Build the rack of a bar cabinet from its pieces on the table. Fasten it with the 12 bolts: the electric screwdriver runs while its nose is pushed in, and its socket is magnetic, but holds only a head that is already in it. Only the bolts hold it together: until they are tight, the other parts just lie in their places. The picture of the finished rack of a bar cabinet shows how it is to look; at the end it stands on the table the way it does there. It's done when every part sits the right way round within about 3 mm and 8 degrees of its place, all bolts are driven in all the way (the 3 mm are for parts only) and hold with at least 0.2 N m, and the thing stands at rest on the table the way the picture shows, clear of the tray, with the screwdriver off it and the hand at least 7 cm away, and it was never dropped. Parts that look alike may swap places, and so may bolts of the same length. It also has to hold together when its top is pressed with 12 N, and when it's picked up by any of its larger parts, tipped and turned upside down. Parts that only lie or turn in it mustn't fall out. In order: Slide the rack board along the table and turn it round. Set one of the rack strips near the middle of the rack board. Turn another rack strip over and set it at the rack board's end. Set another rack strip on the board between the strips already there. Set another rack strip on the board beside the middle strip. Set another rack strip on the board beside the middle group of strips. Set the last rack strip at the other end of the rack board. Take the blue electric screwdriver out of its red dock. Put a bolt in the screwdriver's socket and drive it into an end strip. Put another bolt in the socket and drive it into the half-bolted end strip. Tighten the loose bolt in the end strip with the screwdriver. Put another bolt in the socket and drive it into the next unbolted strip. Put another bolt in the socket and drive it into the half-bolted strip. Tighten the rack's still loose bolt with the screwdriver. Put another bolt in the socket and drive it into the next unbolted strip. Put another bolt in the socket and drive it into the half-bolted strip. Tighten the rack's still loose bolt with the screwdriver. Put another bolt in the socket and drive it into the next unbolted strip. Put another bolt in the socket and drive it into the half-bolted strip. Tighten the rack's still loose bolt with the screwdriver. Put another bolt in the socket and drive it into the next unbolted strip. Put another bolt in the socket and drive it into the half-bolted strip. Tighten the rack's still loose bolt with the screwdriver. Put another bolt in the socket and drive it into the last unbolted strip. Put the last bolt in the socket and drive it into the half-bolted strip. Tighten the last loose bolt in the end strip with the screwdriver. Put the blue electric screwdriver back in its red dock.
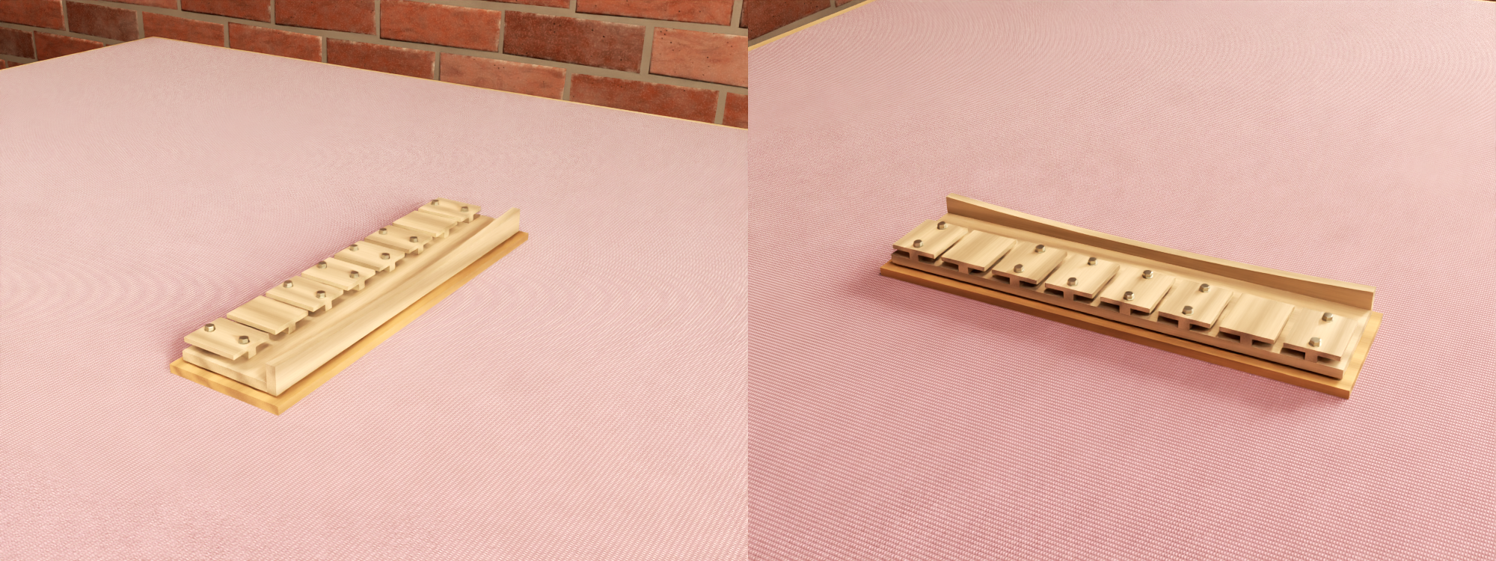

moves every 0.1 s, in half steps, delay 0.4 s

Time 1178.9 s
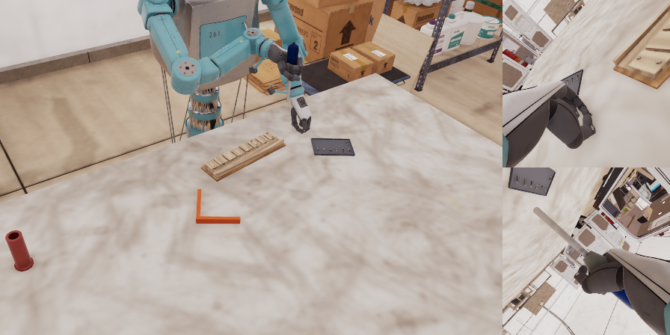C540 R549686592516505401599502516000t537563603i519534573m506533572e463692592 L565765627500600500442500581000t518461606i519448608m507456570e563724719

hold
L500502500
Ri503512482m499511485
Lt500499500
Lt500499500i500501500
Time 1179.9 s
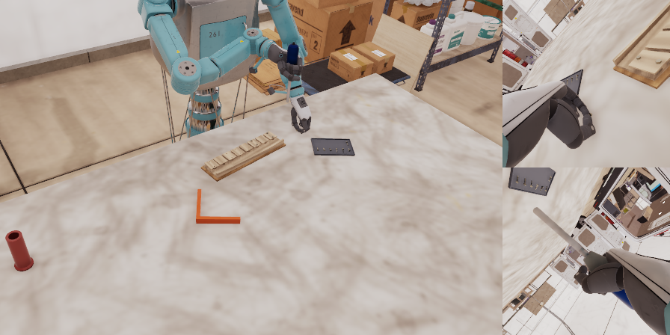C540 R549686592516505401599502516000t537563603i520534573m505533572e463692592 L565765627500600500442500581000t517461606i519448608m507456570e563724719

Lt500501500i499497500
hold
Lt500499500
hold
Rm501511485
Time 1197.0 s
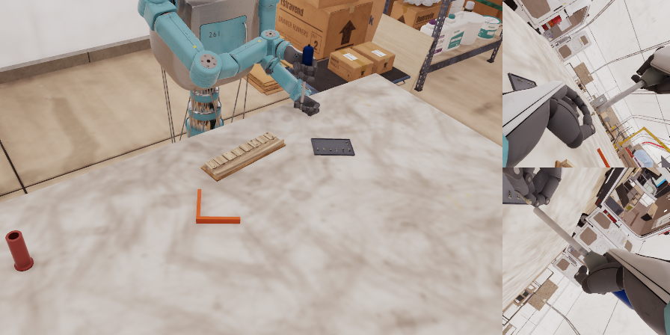C540 R562692602511505401599502511000t537563603i520534573m506533572e478690602 L561732615443476422419502558000t518460606i520448608m507456570e530732725

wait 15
Lt501499499
hold
Li499501499
hold
hold
hold
hold
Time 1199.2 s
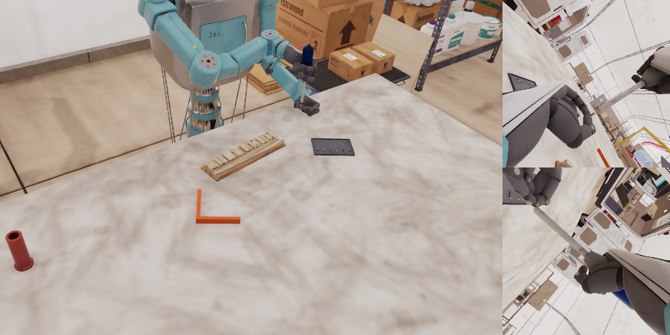C540 R562692602512505401599502512000t537563603i520534573m506533572e478690602 L561732615443476422419502559000t518460606i520448608m507456570e530732725

Ri502513483
Lt500499500
hold
hold
hold
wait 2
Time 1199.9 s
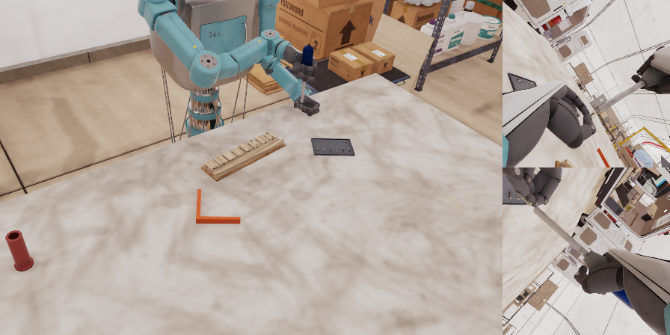C540 R562692602511505401599502512000t537563603i519534573m506533572e478690602 L561732615443476422419502559000t518460606i519448608m507456570e530732725

hold
hold
hold
Rm499511485
hold
Lt499499499
Rm500511485
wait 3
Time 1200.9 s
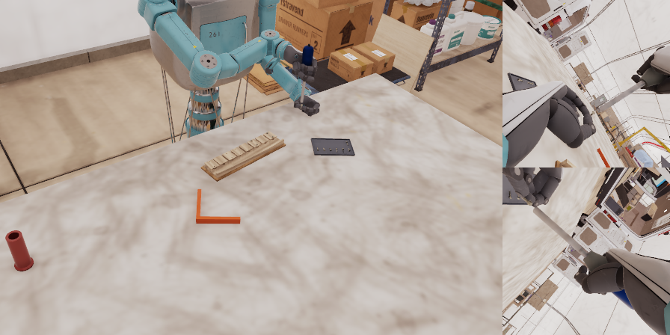C540 R562692602511505401599502512000t537563603i519534573m505533572e478690602 L561732615443476422419502559000t518460607i519448608m507456570e530732725

hold
Ri503512482
Rm501511485
hold
hold
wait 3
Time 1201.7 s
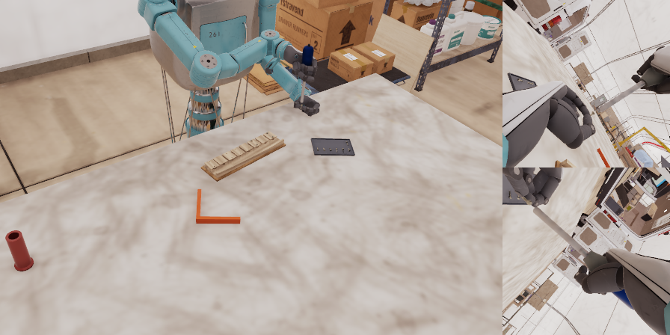C540 R562692602512505401599502512000t537563603i519534573m505533572e478690602 L561732615443476422419502559000t518461606i519448608m507456570e530732725

hold
Rm500511485
hold
hold
hold
hold
Ri502513482
hold
hold
hold
hold
hold
hold
hold
hold
hold
hold
hold
hold
hold
hold
hold
Rm499511485
hold
hold
Rm500511485
hold
hold
hold
hold
hold
Rm501511485
hold
hold
hold
hold
hold
hold
Rm500511485
hold
hold
hold
hold
hold
hold
hold
hold
hold
hold
Ri503512482
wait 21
L500500500500502500500
Ri502513482 L501496498500514500500
L499494497500526500500
L501492498500526500500
L501492498500518500500
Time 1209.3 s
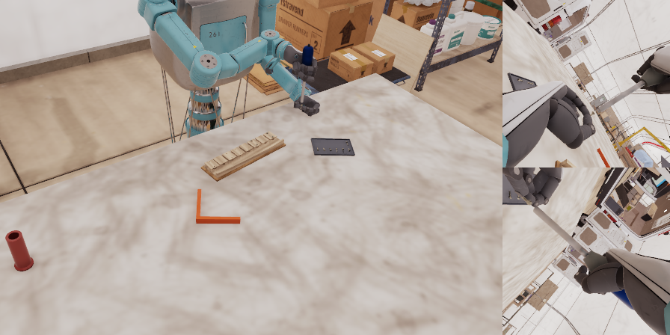C540 R562692602511505401599502512000t537563603i520534573m506533572e478690602 L561732615443476422419502559000t518461606i519448608m507456570e530732725

L500492500500510500500
hold
L502496501
hold
Rm499511485 L500498500
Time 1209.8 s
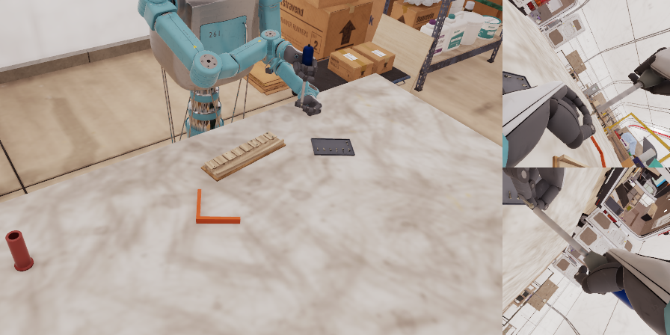C540 R562692602512505401599502512000t537563603i519534573m506533572e478690602 L561730615431475432430502571000t518461606i519448608m507456570e540731724

L498498499
L498496499
Rm500511485 L500496500
hold
L500498500
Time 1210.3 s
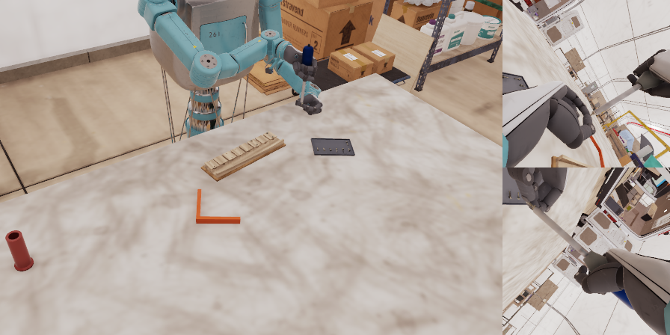C540 R562692602512505401599502512000t537563603i519534573m505533572e478690602 L561730615430475433431501572000t518461606i519448608m507456570e541731725

hold
hold
hold
Rm501511485 L500500500
L500506500
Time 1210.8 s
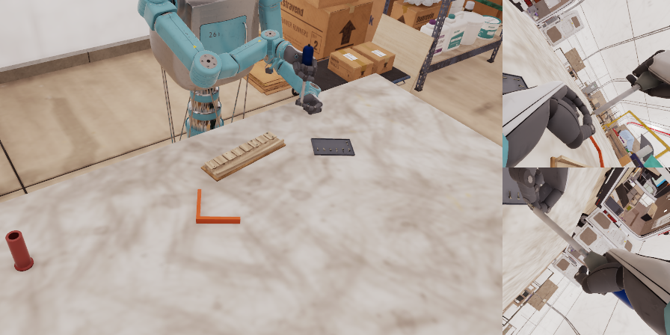C540 R562692602511505401599502512000t537563603i519534573m505533572e478690602 L561729615430475433431501572000t518461606i519448608m507456570e541731725

L498512499
L498512499
L500512500
L502508501
L502506501
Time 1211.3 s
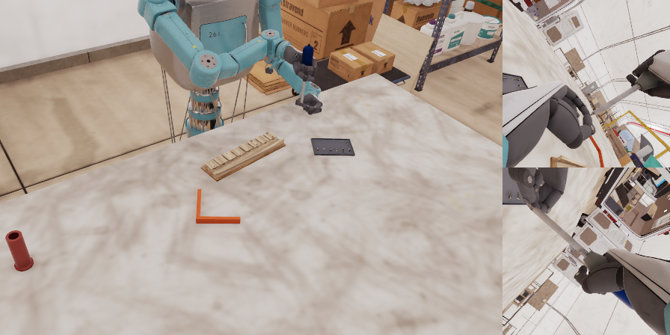C540 R562692602512505401599502512000t537563603i519534573m506533572e478690602 L561729615430475433431501572000t517461606i519448608m507456570e541731724

hold
Rm500511485
hold
hold
hold
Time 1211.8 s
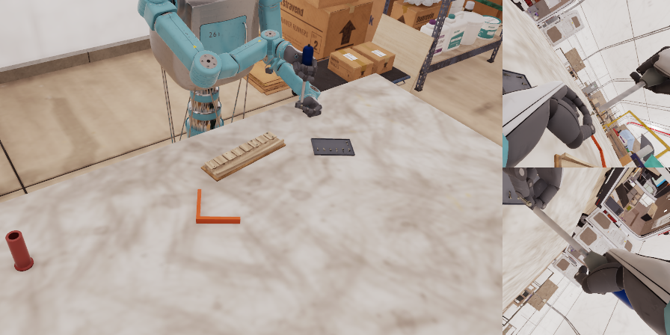C540 R562692602511505401599502512000t537563603i519534573m506533572e478690602 L561732615430475433431501572000t517461606i519448608m507456570e540731723

hold
hold
hold
hold
hold
hold
hold
hold
Ri503512482
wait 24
Ri502513482
hold
hold
hold
hold
hold
hold
hold
hold
hold
Rm499511485
hold
hold
Rm500511485
hold
hold
hold
hold
hold
Rm501511485
hold
hold
hold
hold
hold
hold
hold
Rm500511485
hold
hold
hold
hold
hold
hold
hold
hold
hold
hold
Ri503513482
hold
hold
hold
hold
hold
hold
hold
hold
hold
hold
hold
hold
hold
hold
L497496501
L497490501
L499490502
L499490502500498500500
L499492502
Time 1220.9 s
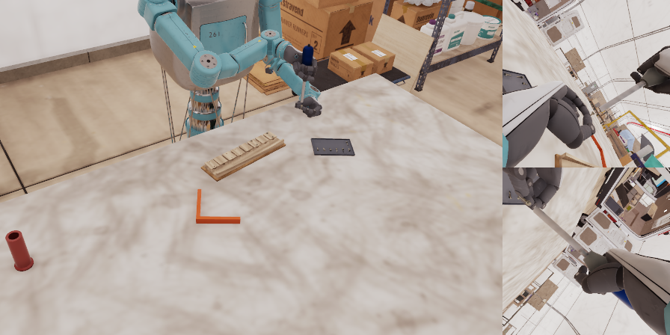C540 R562692602511505401599502512000t537563603i520534573m506533572e478690602 L561732615430475433431501572000t517461606i519448608m507456570e540731723

Le506498506
L500496500
Lt501499500
L500496500
hold
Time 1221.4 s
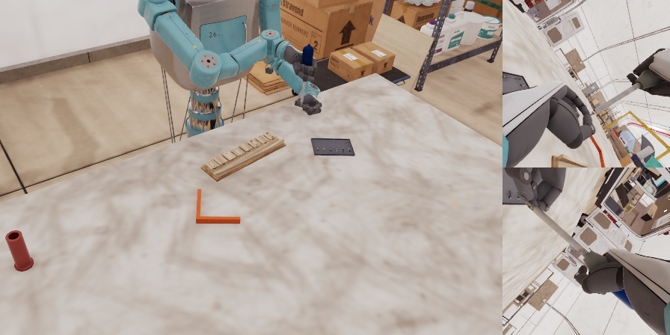C540 R562692602512505401599502512000t537563603i520534573m506533572e478690602 L560730615430475433430501572000t517461606i519448608m507456570e540731725

L499498502
hold
L500498500
L498496499
hold
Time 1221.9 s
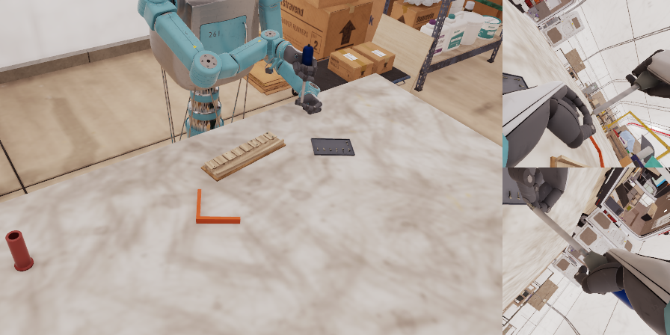C540 R562692602511505401599502512000t537563603i520534573m506533572e478690602 L560729615430475433430501572000t518461607i519448608m507456570e541731725

Lt500499499
L502500501
L502504501
Ri502513482 L502508501
L500512500
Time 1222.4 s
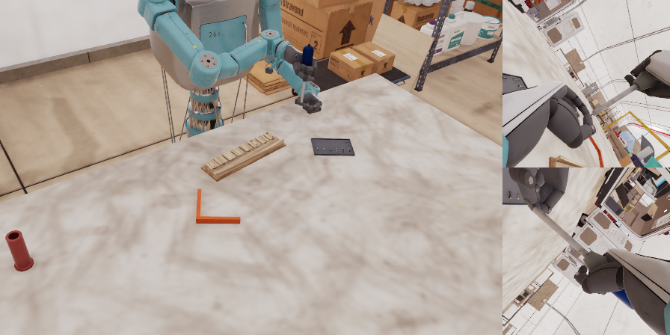C540 R562692602511505401599502512000t537563603i520534573m506533572e478690602 L560728615430475433430501572000t518461607i519448608m507456570e541731726

L500512500
L500510500
L500508500
L500506500
hold
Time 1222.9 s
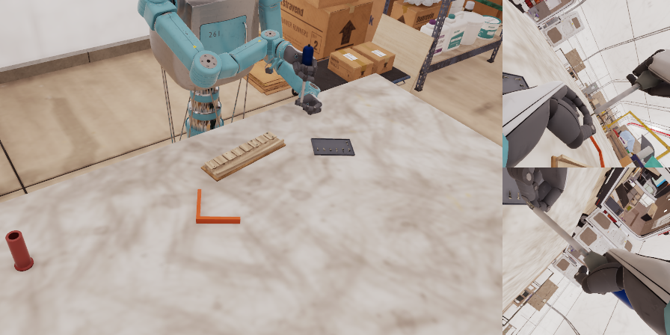C540 R562692602512505401599502512000t537563603i519534573m506533572e478690602 L561730615430475433430501572000t518461606i519448608m507456570e541731725

Rm499511485
hold
hold
Rm500511485
hold
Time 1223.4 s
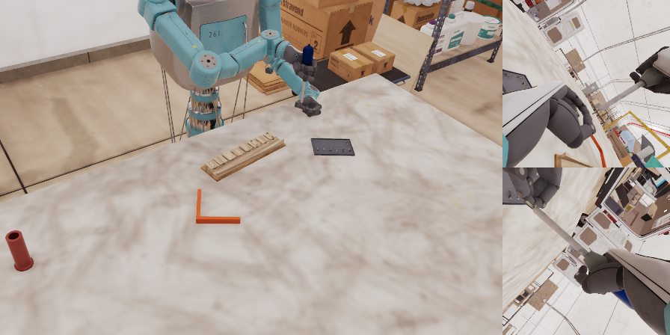C540 R562692602511505401599502512000t537563603i519534573m505533572e478690602 L561732615430475433430502572000t518460606i519448607m507456570e540731724

hold
hold
hold
hold
Rm501511485
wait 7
Rm500511485
hold
hold
hold
hold
hold
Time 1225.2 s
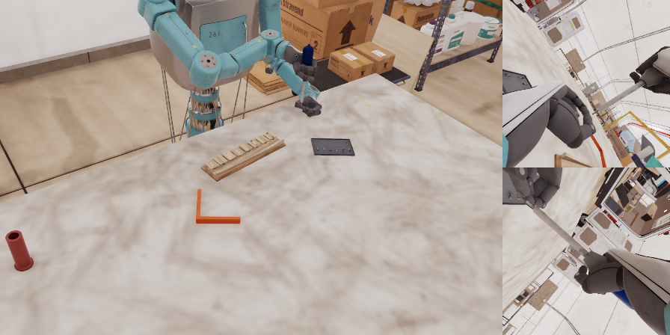C540 R562692602511505401599502512000t537563603i519534573m506533572e478690602 L561732615430475433430501572000t518460606i519448607m507456570e540731724

Ri503513483
hold
hold
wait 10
Ri502512482
hold
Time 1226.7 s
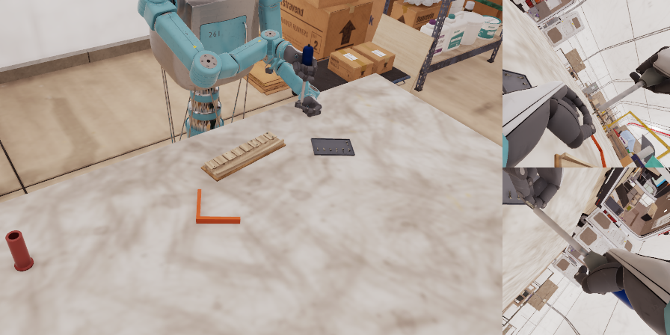C540 R562692602511505401599502512000t537563603i520534573m506533572e478690602 L561732615430475433430501572000t518460606i519448607m507456570e540731724

hold
hold
hold
hold
hold
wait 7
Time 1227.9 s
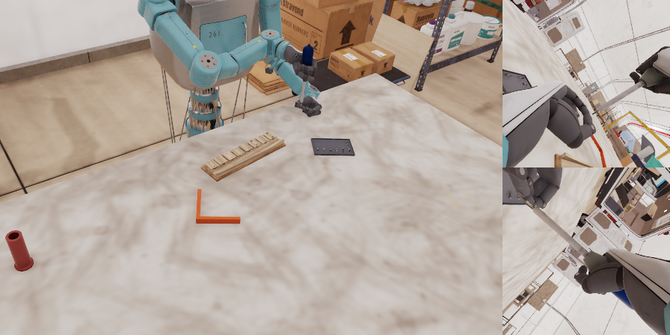C540 R562692602512505401599502512000t537563603i519534573m506533572e478690602 L561732615430475433430501572000t518460606i519448607m507456570e540731724

Lt500497499i501502499m499500501
R497498498 L503502504t500492496i501506496m499500500
R492496493 L510504508501500498500t501487493i502511493m500500498
R485494490 L517508511503502495500t502485491i503513492m500500497
R476496486501498498500 L522508510505506491500t502486491
R460504482501496498500e461502467 L526508503511512481500t501491494i501507495m500500501
R443512475502494501500 L528504495519516469500t500500498i500499499m500500505
R431518468502494501500 L527502488528520458500t499505500i498493500m500500506
R424522465503492499500 L525500480534522450500t499506501i497492501m500500505
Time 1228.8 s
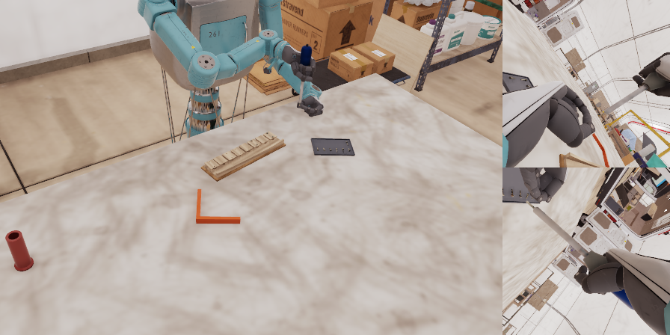C540 R560691601512505401599502512000t537563603i519534573m506533572e476690601 L563733617429478433431502572000t518459606i519449607m506456568e542731725

R416526462501492498500e399502455 L523500474540518444500
R411528462500490500500 L524502472543510444500
R415530464500492500500 L521506475544500445500
R423534466503492499500e396494481 L518512476545490447500
R433538472503494499500 L517518477545482452500
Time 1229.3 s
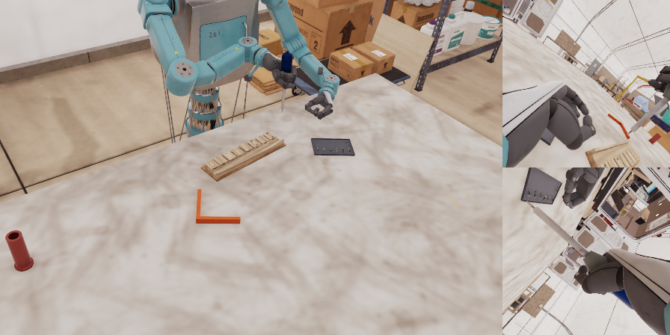C540 R544695593519505402598501519000t537563603i519534573m506533572e459692590 L569736615418519446446505584000t517463606i519443607m506457574e563724726

R443540475 L519522478545472456500
R452546480500498500500 L519524478546462462500
R458548481e449500506 L519524478548456467500
R466546483 L514524478547450473500
R475536488m499511485 L511524481544444479500
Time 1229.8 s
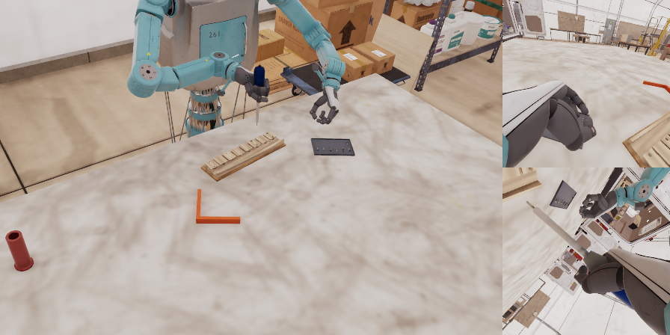C540 R523705584526505404597500526000t537563603i519534573m506533572e431691583 L575741609442573463442495581000t517464606i519442608m506457574e584709721

R485528494 L507522483540440481500
R490522497 L505520487536438481500
R496516500m500511485 L502518488531440481500e453482403
R499510502i503513483 L501518489527444481500
R502504501502500501500 L502514492520454484500e459472425
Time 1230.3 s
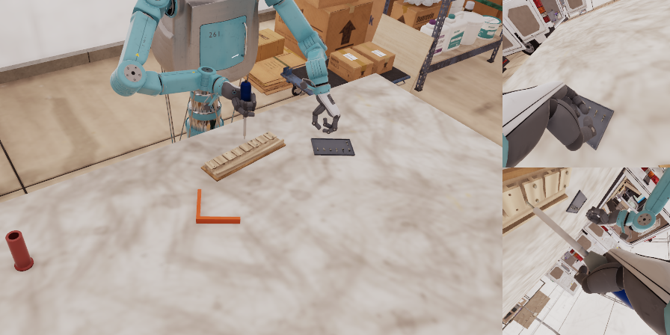C540 R514716580527504404596500527000t537563603i519534573m505533572e419692585 L581748604476595480411487544000t517464606i519442608m506457574e578711700

L501510494516466488500
L502506497508480493500
L498504499504492497500
L497502501501498498500
Rm501511485
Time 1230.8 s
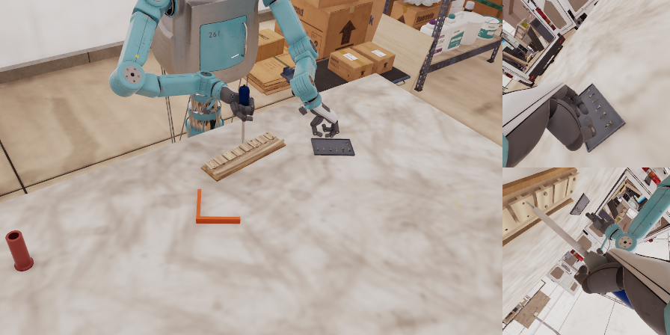C540 R514719580526505404596500526000t537563603i520534573m505533572e418694586 L583752602497600497400497495000t517464606i519442608m506457574e566707677

hold
hold
hold
hold
Rm500511485
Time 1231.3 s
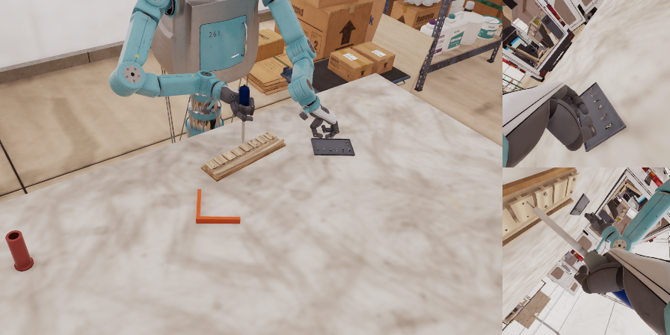C540 R514719580526505404596501526000t537563603i520534573m506533572e418693586 L583753601500600500401500488000t517464606i519442608m506457574e563705672

hold
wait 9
Ri502512482
hold
Rm499511485
hold
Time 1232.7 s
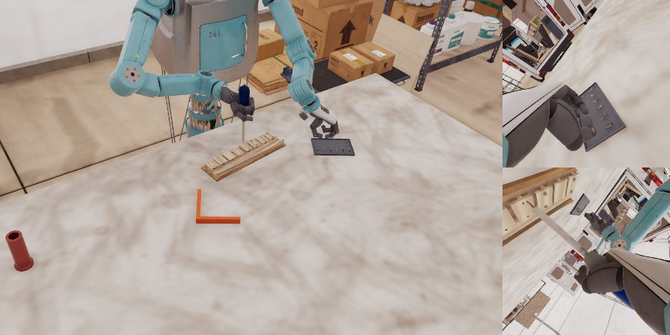C540 R514719580526505404596501526000t537563603i520534573m506533572e418693586 L583753601500600500401500488000t517464606i519442608m506457574e563705672

hold
Rm500511485
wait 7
Rm501511485
hold
hold
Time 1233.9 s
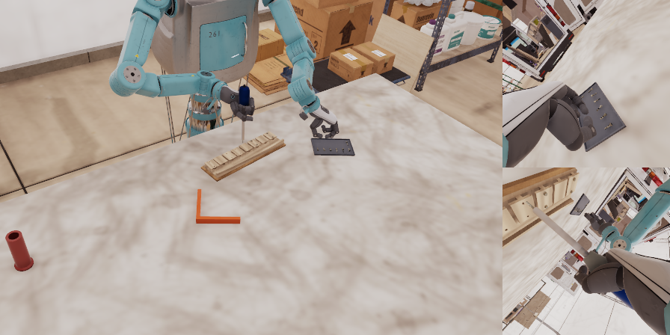C540 R514719580526505404596501526000t537563603i519534573m505533572e418693586 L583753601500600500401500488000t517464606i519442608m506457574e563705672

hold
hold
hold
Rm500511485
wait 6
Ri503513483
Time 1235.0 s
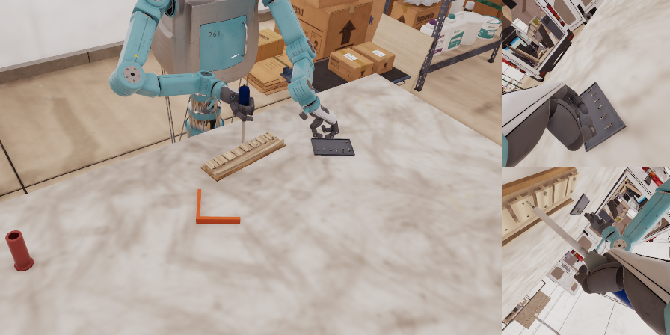C540 R514719580526505404596501526000t537563603i519534573m506533572e418693586 L583753601500600500401500488000t517464606i519442608m506457574e563705672

hold
hold
hold
hold
hold
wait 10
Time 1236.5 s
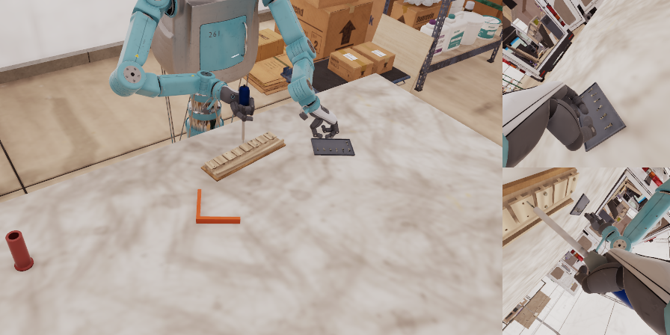C540 R514719580526505404596501526000t537563603i520534573m506533572e418693586 L583753601500600500401500488000t517464606i519442608m506457574e563705672

hold
Rm499511485
Ri502513482
hold
Rm500511485
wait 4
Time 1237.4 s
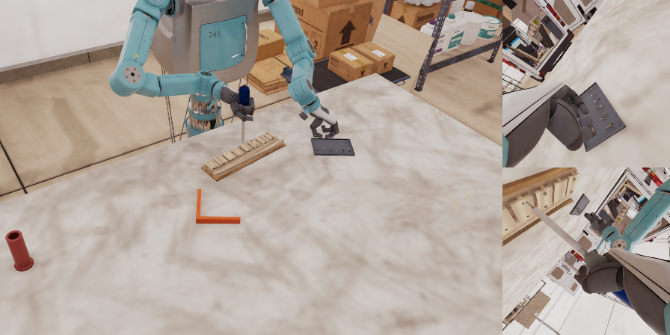C540 R514719580526505404596501526000t537563603i519534573m505533572e418693586 L583753601500600500401500488000t517464606i519442608m506457574e563705672

hold
hold
hold
Rm501511485
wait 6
Rm500511485
hold
hold
hold
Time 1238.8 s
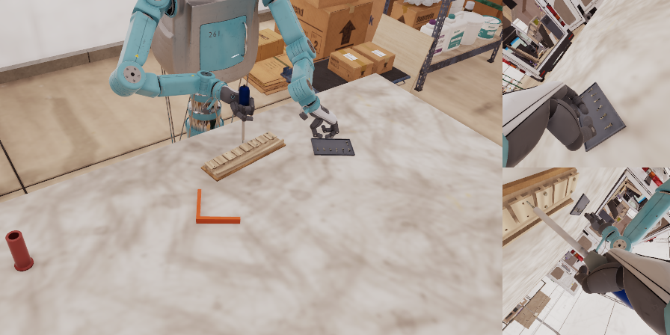C540 R514719580526505404596501526000t537563603i519534573m506533572e418693586 L583753601500600500401500488000t517464606i519442608m506457574e563705672

hold
hold
hold
hold
hold
hold
Ri503513483
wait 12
R500500500
R501500494
R504500489
R503500490
hold
R500502500
hold
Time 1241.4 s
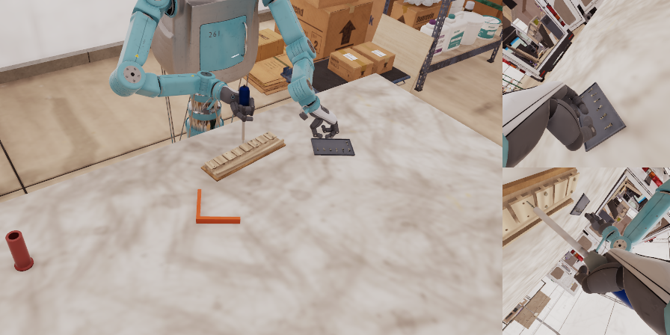C540 R514719580526505404596501527000t537563603i520534573m506533572e418693586 L583753601500600500401500488000t517464606i519442608m506457574e563705672

R500502500
R501502503m499511485
R501502503
R500502500
R500502500m500511485
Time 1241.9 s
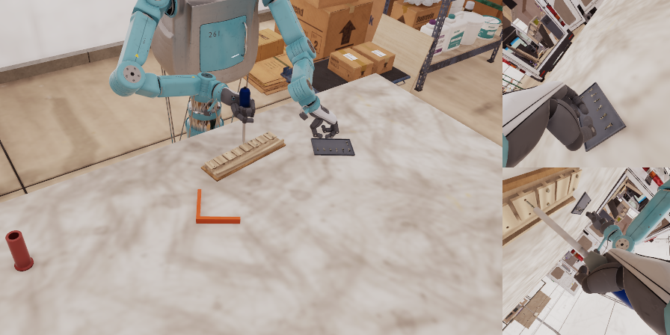C540 R514720578526505404596501526000t537563603i520534573m506533572e418693586 L583753601500600500401500488000t517464606i519442608m506457574e563705672

hold
R499504502
hold
hold
hold
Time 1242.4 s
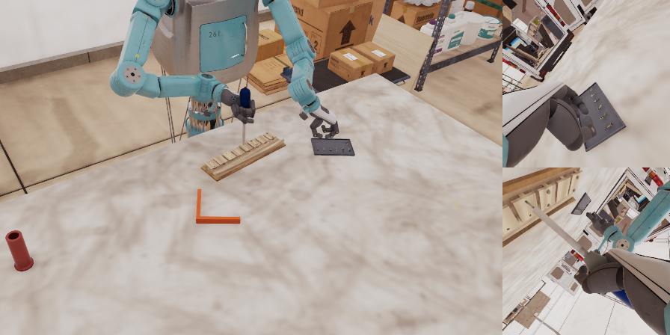C540 R514720579526505404596500526000t537563603i520534573m505533572e418694586 L583753601500600500401500488000t517464606i519442608m506457574e563705672

hold
Ri502513482
Rm501511485
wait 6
R500502500
R500500500
R499498502
R499496502
R498492503
R498490508
R497492510
Rm500511485
